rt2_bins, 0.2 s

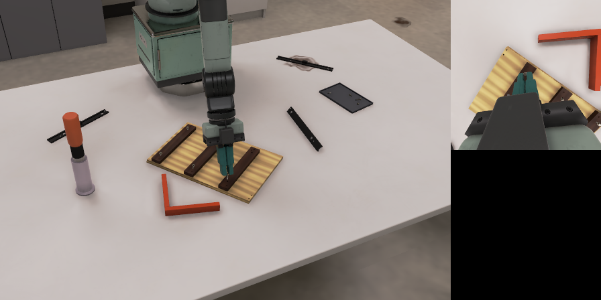R 517 -85 48, 40 -6 -92, -16 -99 0, 6. Camera 1382 -508 884, -70 34 -63, 42 91 2

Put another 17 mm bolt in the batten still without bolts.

0 128 128 125 128 128 128 255
